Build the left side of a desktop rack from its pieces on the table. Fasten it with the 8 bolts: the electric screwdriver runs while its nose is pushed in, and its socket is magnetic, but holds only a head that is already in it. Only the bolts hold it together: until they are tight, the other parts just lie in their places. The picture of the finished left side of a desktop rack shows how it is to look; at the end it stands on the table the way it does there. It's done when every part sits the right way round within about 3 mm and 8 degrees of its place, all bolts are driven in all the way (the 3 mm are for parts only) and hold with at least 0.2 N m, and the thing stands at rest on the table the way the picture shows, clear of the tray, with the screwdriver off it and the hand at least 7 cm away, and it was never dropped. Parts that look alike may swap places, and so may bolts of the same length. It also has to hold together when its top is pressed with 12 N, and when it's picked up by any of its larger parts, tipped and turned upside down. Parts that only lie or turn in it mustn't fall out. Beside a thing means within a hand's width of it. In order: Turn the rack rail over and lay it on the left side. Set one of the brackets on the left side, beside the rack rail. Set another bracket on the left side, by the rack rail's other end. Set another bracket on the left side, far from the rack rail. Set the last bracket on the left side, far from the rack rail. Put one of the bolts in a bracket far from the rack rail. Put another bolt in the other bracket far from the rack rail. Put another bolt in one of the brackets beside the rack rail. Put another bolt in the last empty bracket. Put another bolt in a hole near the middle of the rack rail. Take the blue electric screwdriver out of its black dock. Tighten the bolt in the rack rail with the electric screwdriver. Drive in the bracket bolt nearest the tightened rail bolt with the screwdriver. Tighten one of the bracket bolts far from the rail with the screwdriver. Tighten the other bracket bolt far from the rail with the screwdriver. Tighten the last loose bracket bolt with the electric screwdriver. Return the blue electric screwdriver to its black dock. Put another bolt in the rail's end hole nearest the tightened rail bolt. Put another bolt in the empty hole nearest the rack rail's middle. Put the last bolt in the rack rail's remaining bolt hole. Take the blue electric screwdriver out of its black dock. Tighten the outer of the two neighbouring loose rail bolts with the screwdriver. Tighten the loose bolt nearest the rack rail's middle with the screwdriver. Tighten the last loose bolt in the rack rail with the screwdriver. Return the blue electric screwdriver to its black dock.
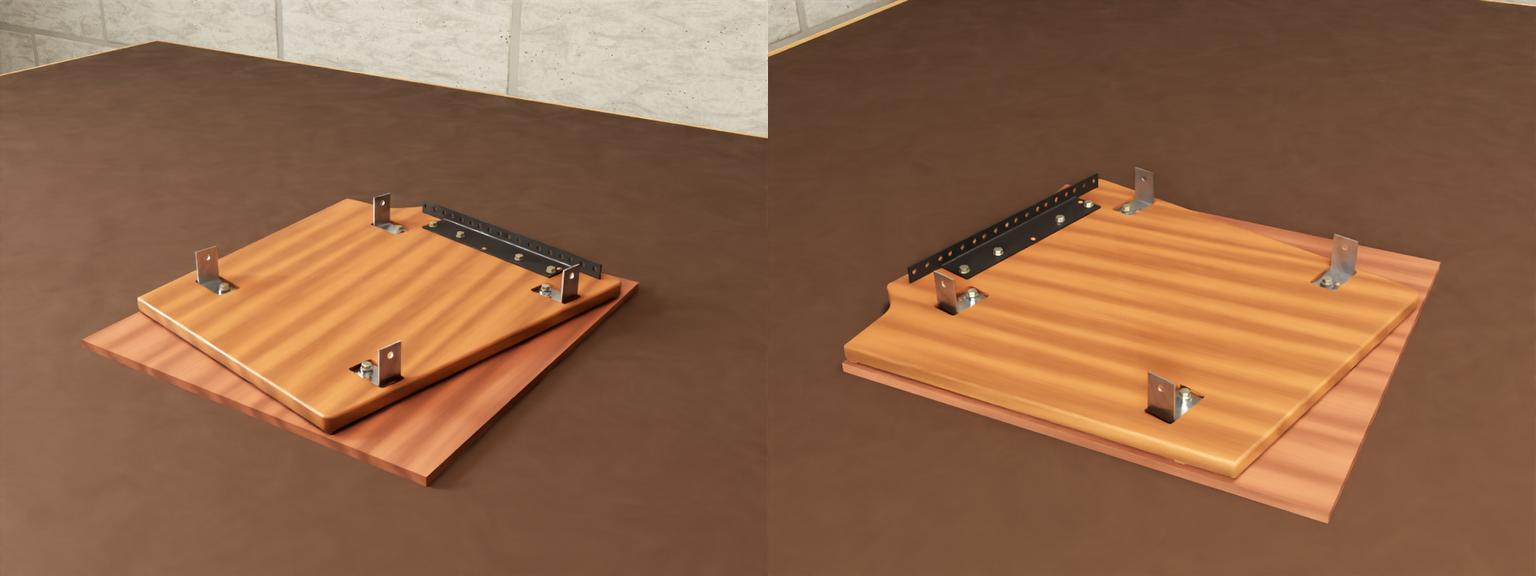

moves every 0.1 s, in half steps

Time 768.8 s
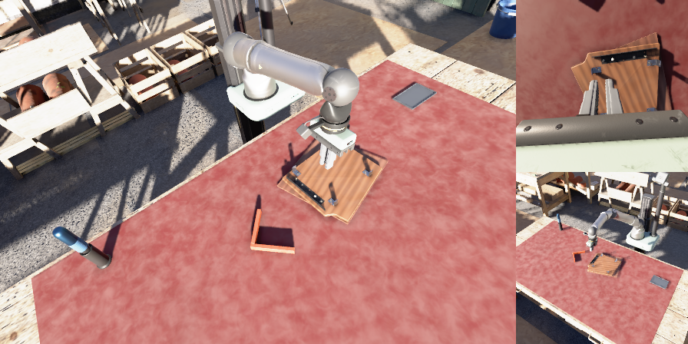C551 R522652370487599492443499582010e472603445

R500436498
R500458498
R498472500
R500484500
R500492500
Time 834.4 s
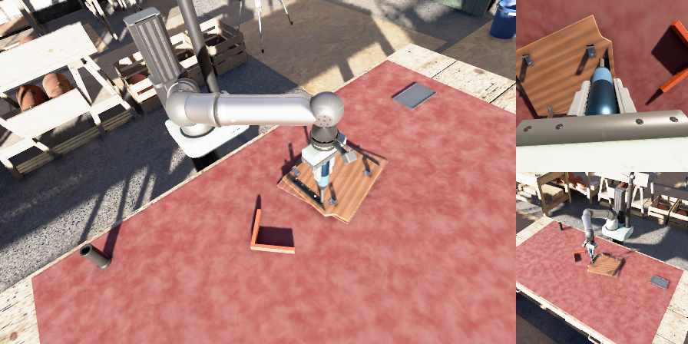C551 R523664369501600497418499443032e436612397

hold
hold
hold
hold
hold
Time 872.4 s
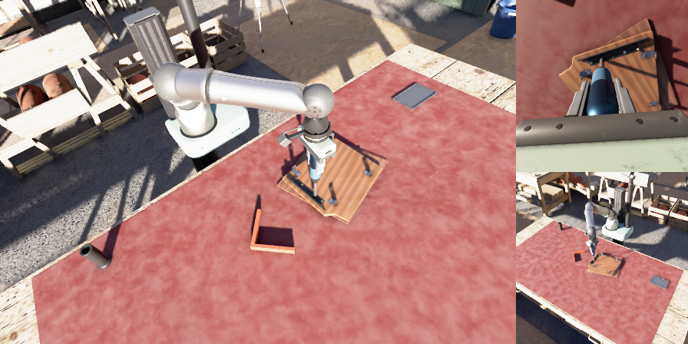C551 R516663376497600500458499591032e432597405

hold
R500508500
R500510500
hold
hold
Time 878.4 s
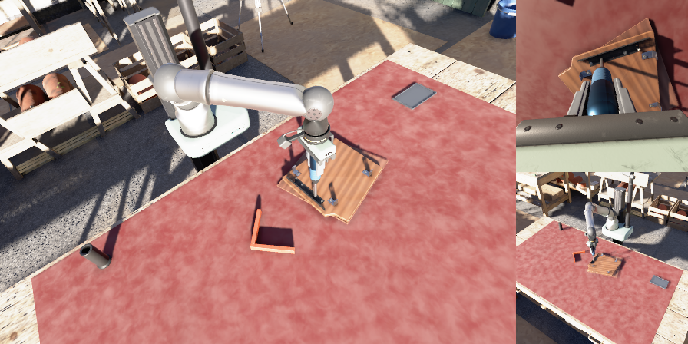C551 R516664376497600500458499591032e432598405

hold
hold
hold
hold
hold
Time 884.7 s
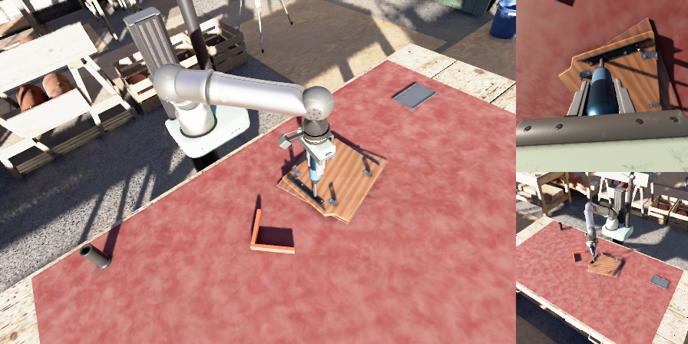C551 R516664376497600500458499591032e432598405

hold
hold
hold
hold
hold
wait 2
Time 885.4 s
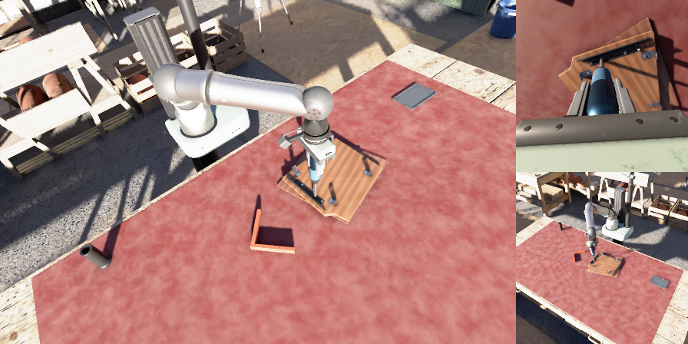C551 R516664376497600500458499591032e432598405

hold
hold
hold
hold
hold
hold
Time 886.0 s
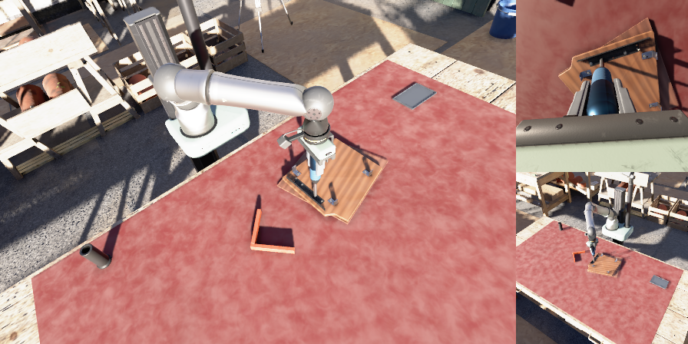C551 R516664376497600500458499591032e432598405

hold
hold
hold
hold
hold
R498506500500500498500
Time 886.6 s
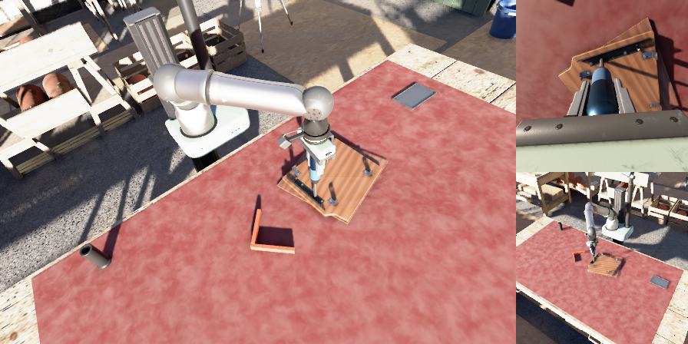C551 R516665376498600500458499591032e432598405

R492502501497500494500
R486498504495500489500
R481500506492500485500e446478505
R479502509492500483500
R479502509492500483500
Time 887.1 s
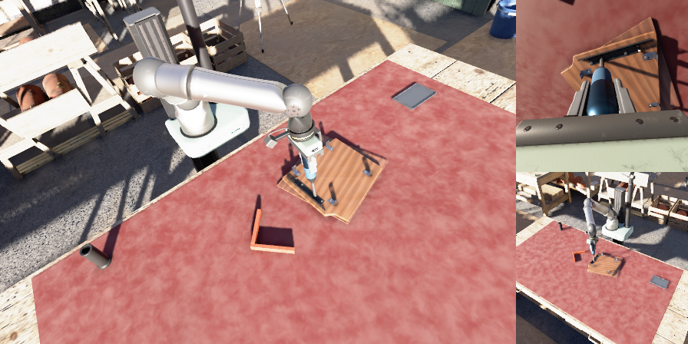C551 R512664377511599494459510590032e421593406

R479504511492500483500
R479504511490500483500
R481506508492500481500
R481508506492500483500
R481508508492500483500
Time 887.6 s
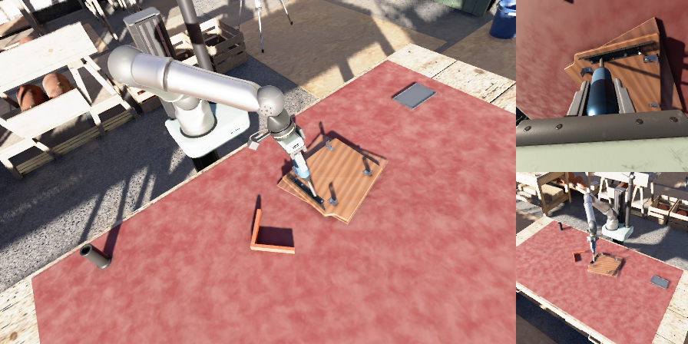C551 R506666380528595486461524589032e406586412

R481508510490500481500e456484522
R481504508492500483500
R485490506497500490500
R489470507498498498500
R493450511497490506500
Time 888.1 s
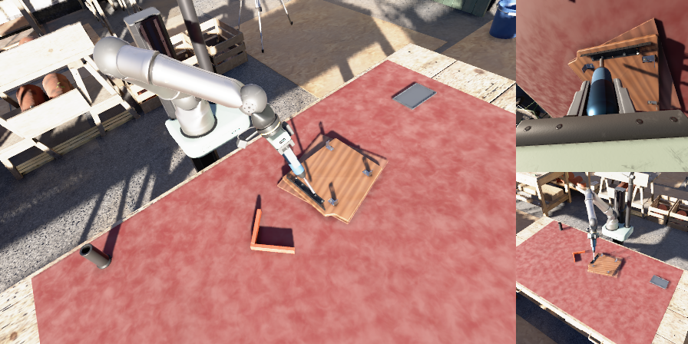C551 R502663383536591482463532587032e397582417

R497448510498480516500e501502496
R502468516500466528500
R502490520500454534500
R501498522503448536500e546528464
R499500522504450536500
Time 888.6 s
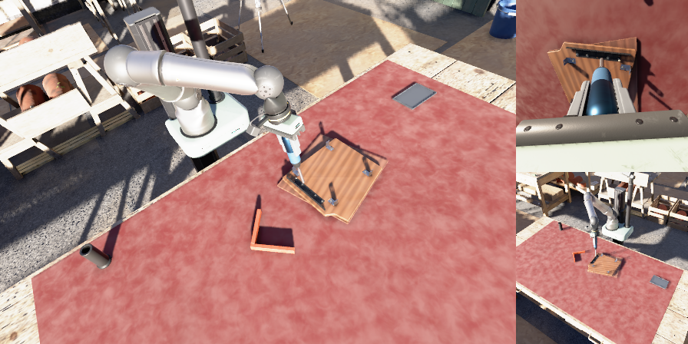C551 R502657387514599492426515565032e404585412

R502500520506454530500
R504498518507462523500e542524479
R500500512506474515500
R501500508503484510500
R501500506
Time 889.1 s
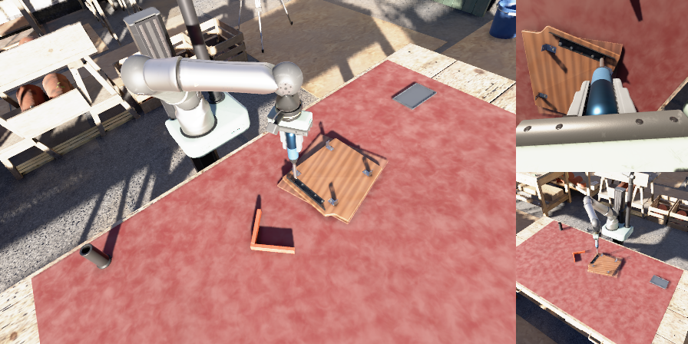C551 R503657391498600498410499543032e413590407

R500504504500498502500
hold
hold
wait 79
R500498502
R503502510494500501500
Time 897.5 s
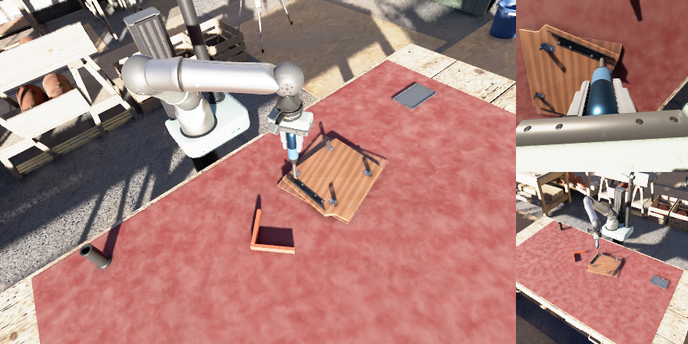C551 R503658391498600498410499543032e414591407

R504504518488500503500
R505504524484500504500
R507504525484500502500
R507506527484500504500e514482518
R507506525482500504500
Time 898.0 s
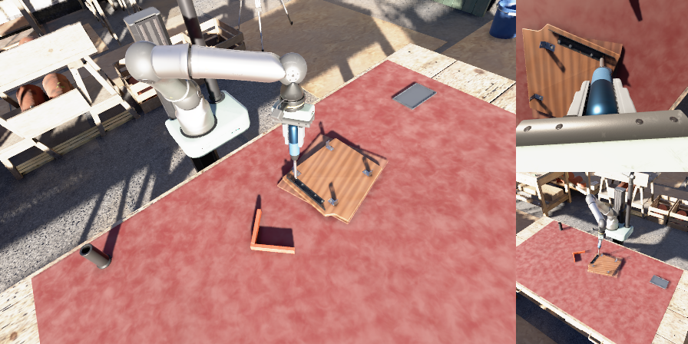C551 R504660398494598483410502543032e417585413

R507506523482500504500
R505506526484498504500
R504506520488498501500
R506506513490500501500
R503506508
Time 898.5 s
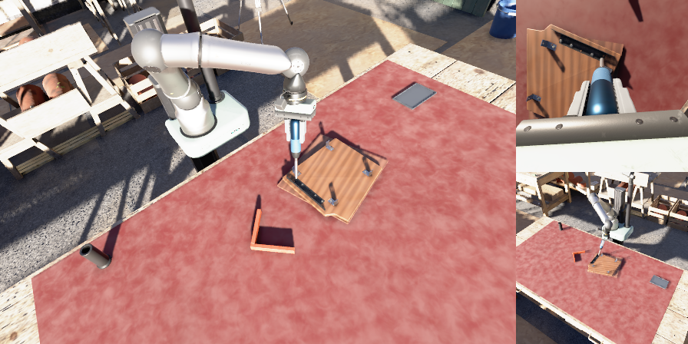C551 R506662403492595471409505542032e422581418

R503506506
hold
hold
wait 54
R500500500
R500500498
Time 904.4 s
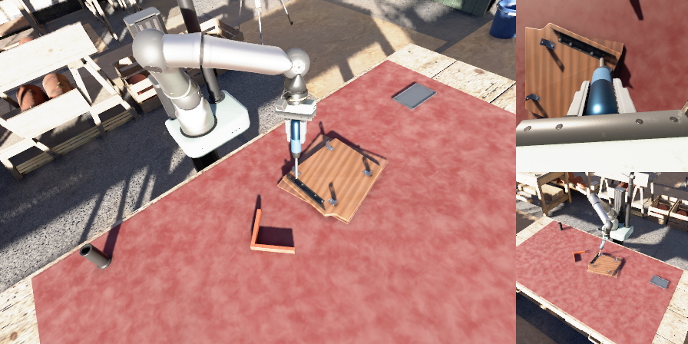C551 R506662403492595471409505542032e423581418

R500502498
R498502498
R498502498
R500502500
hold
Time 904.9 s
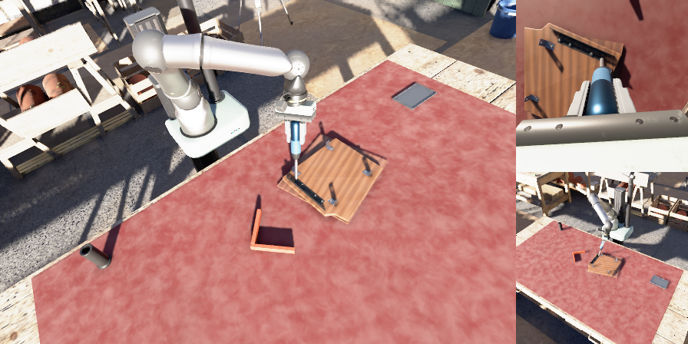C551 R506663403492595471409505542032e423582418

R500502500
R500500500
hold
R500502502498500500500
R501504508492500501500
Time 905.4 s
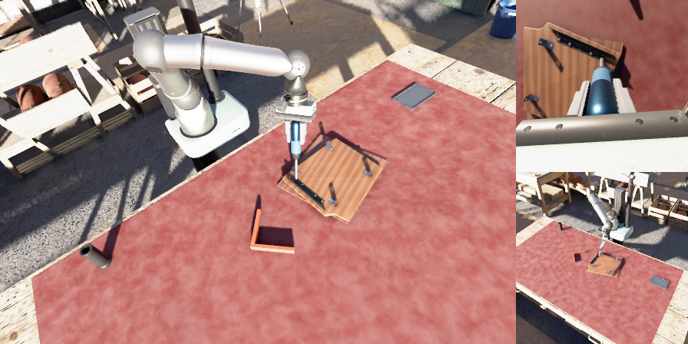C551 R506664403492595471409505542032e423581418

R504506516486500504500
R504508518486500504500e520496514
R504506516486500502500
R502506516488500501500
R504506514488500501500
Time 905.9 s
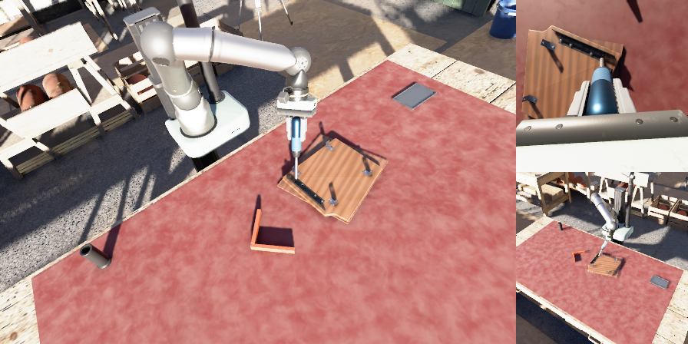C551 R507665408489590458409508541032e428579423

R504508516486500504500
R504510516488500503500
R503508512490500503500
R501506508494500501500
R500504504
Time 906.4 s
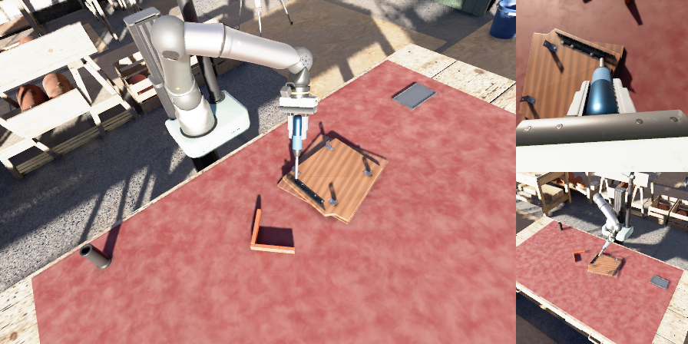C551 R508667411487585448409510540032e434578427

R500504502500500500500
hold
R500500498
R499492490512500499500
R496484480520500496500
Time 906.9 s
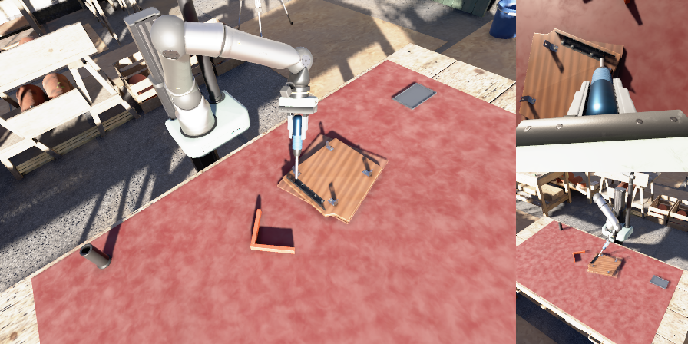C551 R508666410487586450409510540032e433578426

R493482475524500495500e458508471
R495482472524500495500
R494486470524500495500
R493486473524500495500
R494490470522500495500
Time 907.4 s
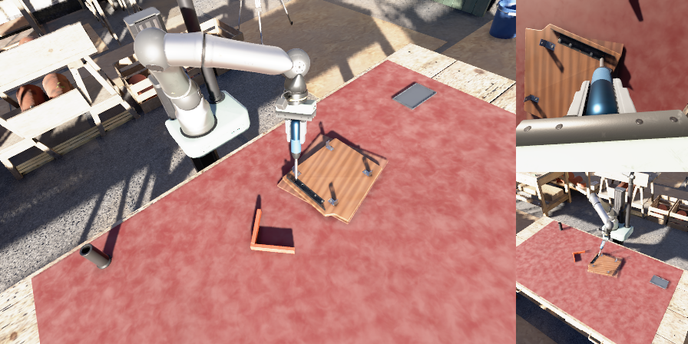C551 R506663403492595471409505542032e423582418

R494492470522500495500
R494494470521500493500
R492494469521500493500
R492496469524500495500
R495498472522500495500e483536464
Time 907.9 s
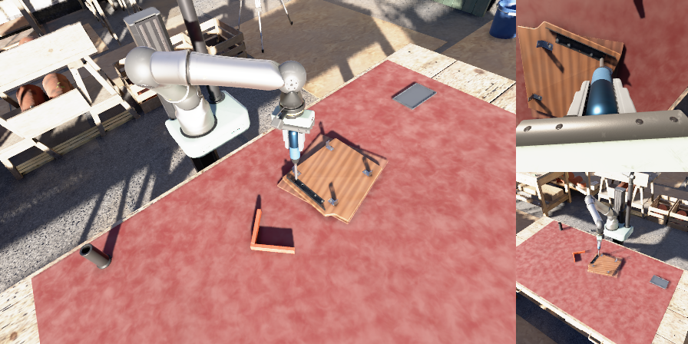C551 R504662395497600493410500543032e416588409

R496502482512500499500
hold
R500500502
R500502500
hold
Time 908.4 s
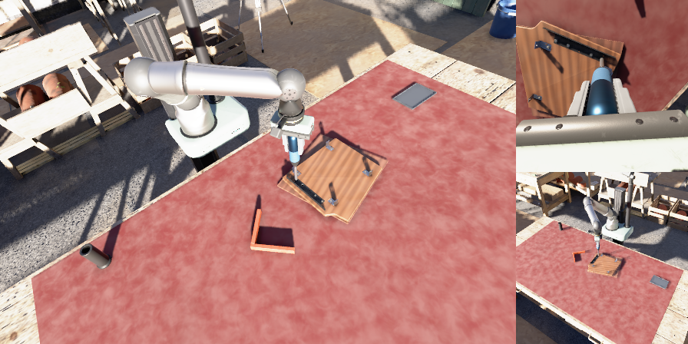C551 R504663393498600498409499542032e415592406

hold
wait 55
R500502500
R502504500
R500506498
R500508498
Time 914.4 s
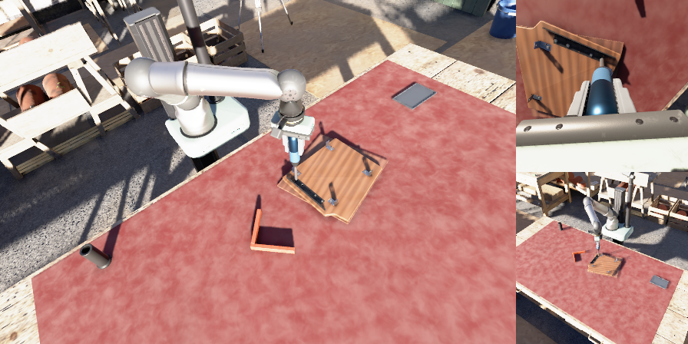C551 R504663393497600498409498543032e415592406

R498508500
hold
R500506500
R500508498500500500500
R500506498
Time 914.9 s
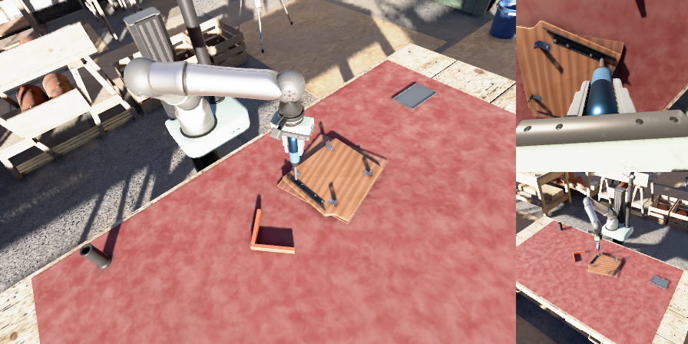C551 R504663393498600498409499542032e415592406

hold
R502506500
R502508500
R500508500
hold
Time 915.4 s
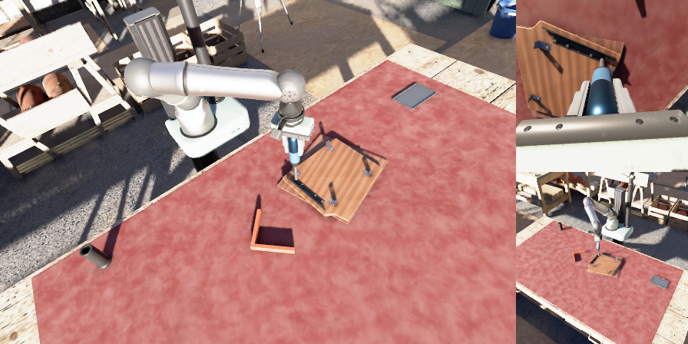C551 R504664393498600498409499542032e415592406

hold
hold
R500508500
hold
hold
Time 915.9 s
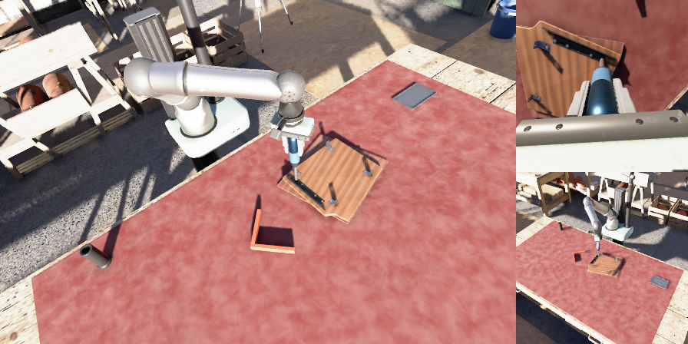C551 R504664393498600498409499542032e415592406

hold
hold
hold
R498508500
hold
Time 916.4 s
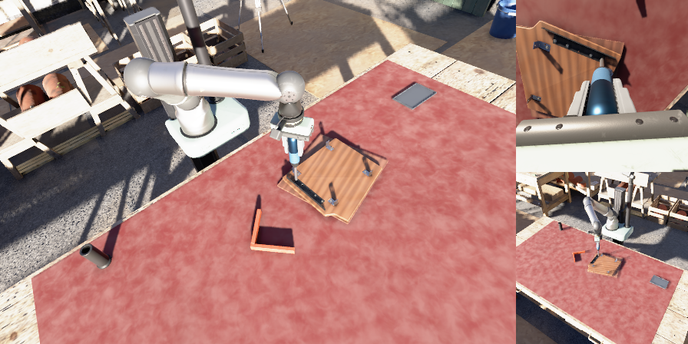C551 R503664393498600498409499542032e415592406

R498508500
hold
R500508500
hold
hold
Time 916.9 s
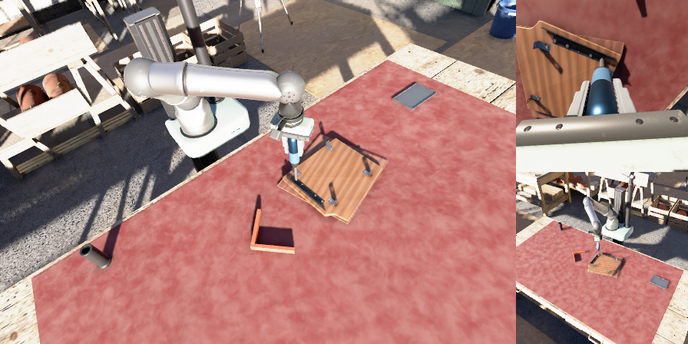C551 R504664393498600498409499542032e415592406

R500508500
hold
hold
hold
hold
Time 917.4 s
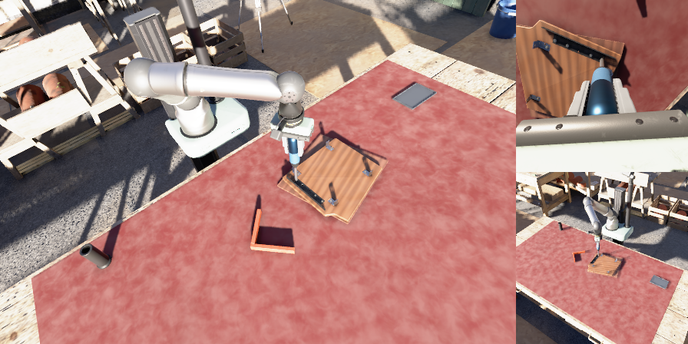C551 R504665393498600498409499542032e415592406

hold
hold
hold
hold
hold
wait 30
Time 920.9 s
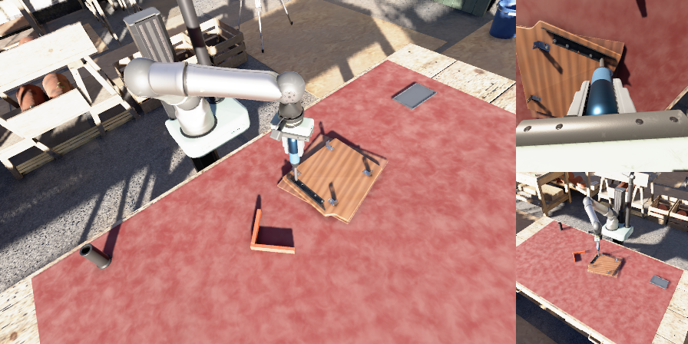C551 R504665393498600498409499542032e415592406

hold
hold
hold
hold
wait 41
R498504496504500498500
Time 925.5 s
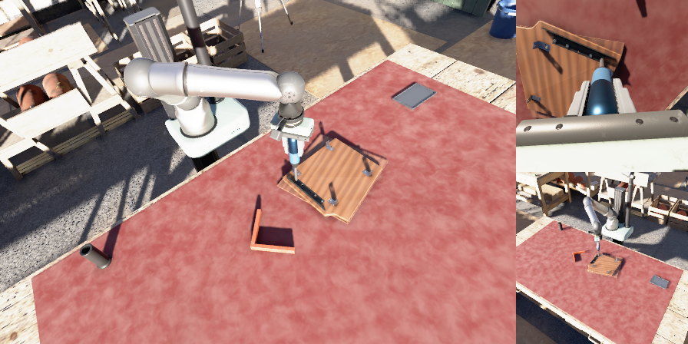C551 R504665393498600498409499542032e415592406

R495500489509500495500
R492498483513500494500
R491502479515500492500
R489504479517500492500
R489502477517500492500
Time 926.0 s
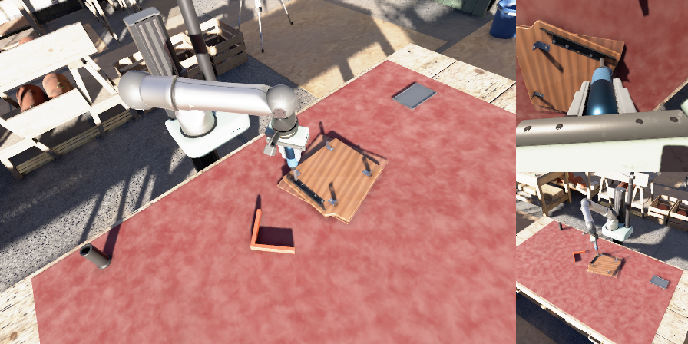C551 R501664388505599513409499542032e410597402

R491504479517500492500e479536474
R491504479517500492500
R491506479517500492500
R491506479517500492500
R491506479517500490500
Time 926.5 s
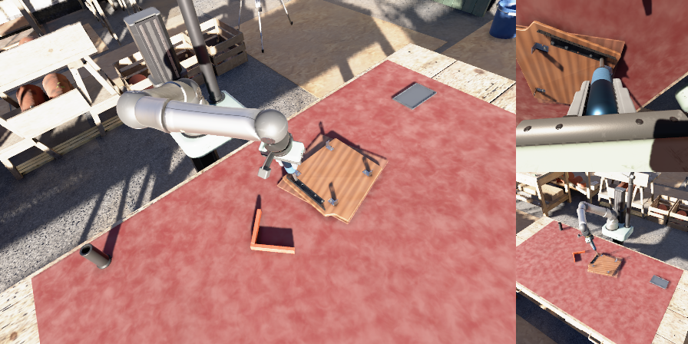C551 R499666382512595530409499541032e405607395

R491508479517500490500
R494498483513502492500
R494484485507502495500
R497462490
R499436494502500500500e507484507
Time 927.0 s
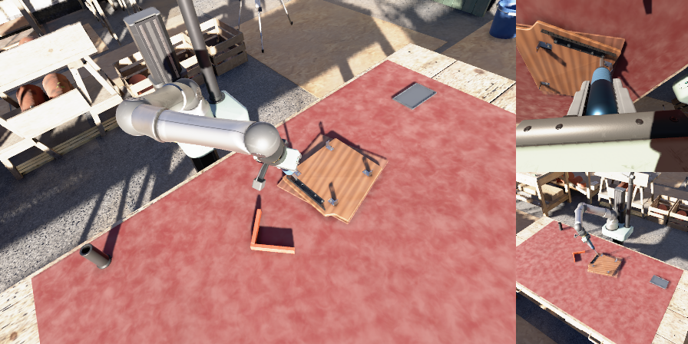C551 R497661378517591537409500542032e403610393

R498420498
R490412497500504502500
R471420494501510506500e491466521
R443440483499520510500
R422464474500528512500
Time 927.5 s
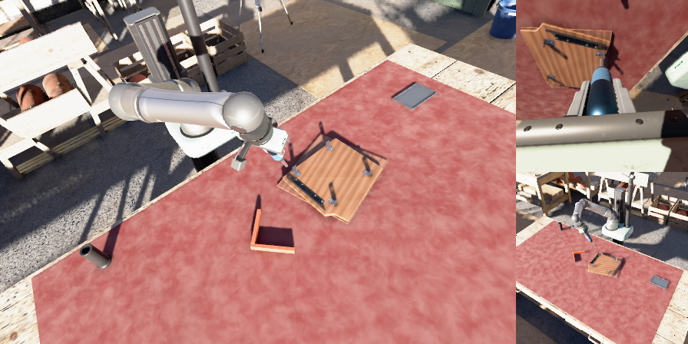C551 R488641375516592535415495552032e402602398

R414484475500532516500e445474527
R412496473500532516500
R410498473500532516500
R410496473500534516500e451478530
R412496473498534516500
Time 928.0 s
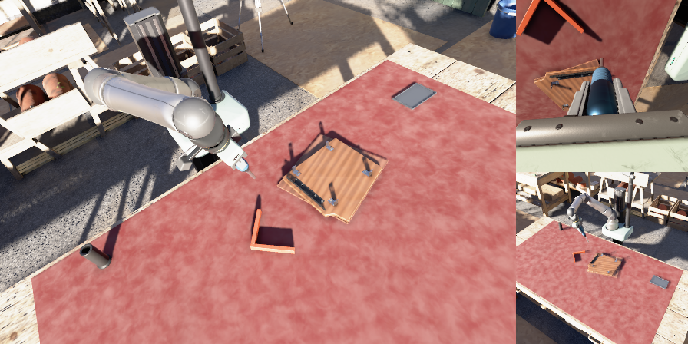C551 R463640368512594531437484576032e387594407

R412496471498534514500e458480534
R410496473498534514500
R406498472498534514500e462484533
R406496472498534512500
R406498472498534512500
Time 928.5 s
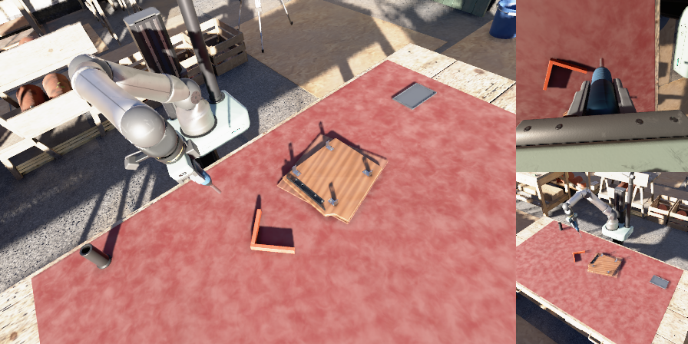C551 R437640360509596525468479592032e376589416

R408500475498534512500e470488530
R408502475497534510500
R406502476497534510500
R406500476495536511500e479494525
R408500473495536511500
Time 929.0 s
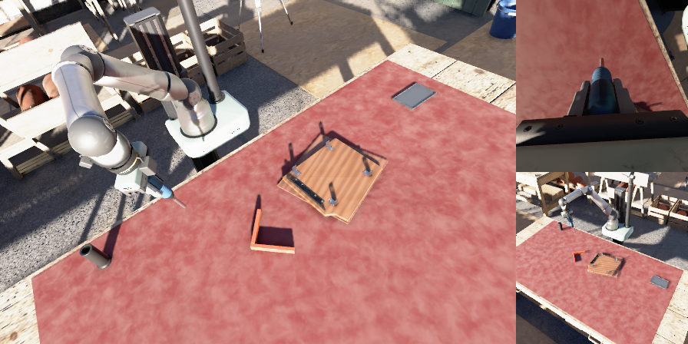C551 R411640354507598519502481598032e368586424

R408504473497536510500
R410502477497534510500e482498514
R410502477495534509500
R408500475495536509500
R410498475495536509500e487506506
